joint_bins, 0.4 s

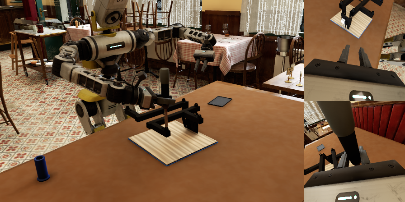R joints 92 40 -109 55 3 47 -94, 666 -174 283, 46 85 -26, 88 -47 0, 29. L joints 37 92 -43 99 -40 68 -78, 395 347 239, 21 -73 -64, -96 -28 0, 30. Torso joints 403. Base. Camera 1386 -926 690, -69 63 -37, 69 73 -4

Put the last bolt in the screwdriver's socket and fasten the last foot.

130 128 126 128 129 128 128 0 130 129 130 128 128 130 131 69 123 128 128 128
